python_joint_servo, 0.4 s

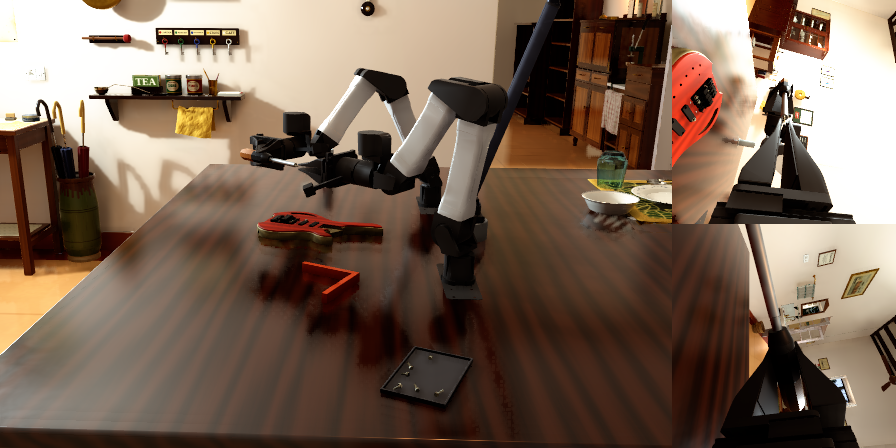R joints 16 25 118 -54 53 91, 510 -23 947, 59 80 1, -1 -1 100, 27. L joints 37 -10 158 -57 84 -88, 396 77 946, 73 -69 -1, 3 2 100, 8. Camera 263 1599 1262, 4 -96 -28, -100 -4 1
right.servo_j([0.288, 0.440, 2.062, -0.947, 0.924, 1.581])
right.gripper.move(0.027)
left.servo_j([0.648, -0.180, 2.757, -0.997, 1.462, -1.532])
left.gripper.move(0.008)

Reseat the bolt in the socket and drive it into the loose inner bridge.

right.gripper.move(0.017)
left.servo_j([0.648, -0.168, 2.747, -0.997, 1.462, -1.536])
